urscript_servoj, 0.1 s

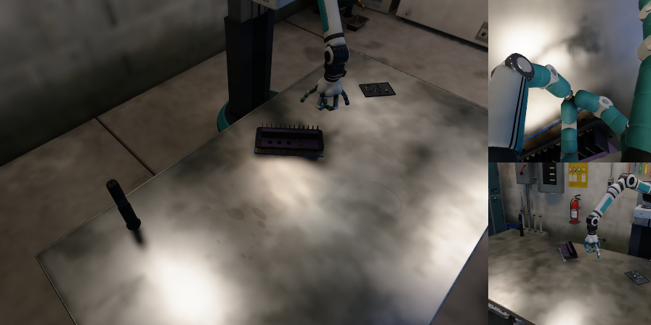R joints 29 62 74 2 45 23, 615 -305 77, -1 3 -100, 59 -80 -3, 11, tips 0 -13 130, 95 -31 142, 8 10 131, -9 11 131, -95 -31 142. Torso joints 755. Base. Camera 1105 -1311 973, -45 46 -76, 73 69 -1
servoj([0.5117, 1.0789, 1.2975, 0.0287, 0.7892, 0.4040])
rq_move(238)
set_thumb([0.000, -0.013, 0.130])
set_index([0.095, -0.031, 0.142])
set_middle([0.008, 0.010, 0.131])
set_ring([-0.009, 0.011, 0.131])
set_little([-0.095, -0.031, 0.142])
set_torso([0.755])
set_base([0.000, 0.000, 0.0000])

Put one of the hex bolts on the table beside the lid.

servoj([0.5740, 1.1145, 1.2290, 0.0170, 0.8259, 0.3252])
rq_move(240)
set_index([0.095, -0.030, 0.142])
set_middle([0.007, 0.009, 0.130])
set_ring([-0.008, 0.011, 0.131])
set_base([0.000, 0.000, 0.0001])
